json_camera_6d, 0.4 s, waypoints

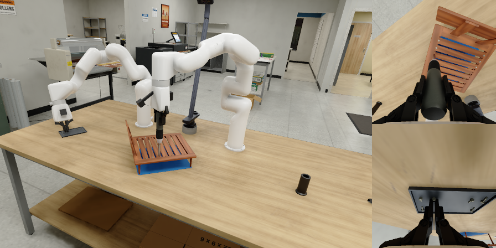R -757 27 1429, 20 97 11, 74 -22 64, 2. L -117 -25 1013, -6 93 37, -58 -34 74, 32. Camera 646, 5 -92 -38
{"right": {"position": [-0.757, 0.027, 1.429], "rotation": [-0.642, 0.051, 0.765, 0.739, -0.224, 0.636], "gripper": 0.002}, "left": {"position": [-0.117, -0.025, 1.013], "rotation": [-0.814, 0.167, -0.557, -0.578, -0.339, 0.742], "gripper": 0.032}}

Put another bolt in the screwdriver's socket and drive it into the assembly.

{"right": {"position": [-0.757, 0.027, 1.429], "rotation": [-0.642, 0.051, 0.765, 0.739, -0.224, 0.635], "gripper": 0.000}, "left": {"position": [-0.118, -0.024, 1.010], "rotation": [-0.815, 0.172, -0.554, -0.577, -0.341, 0.742], "gripper": 0.000}}
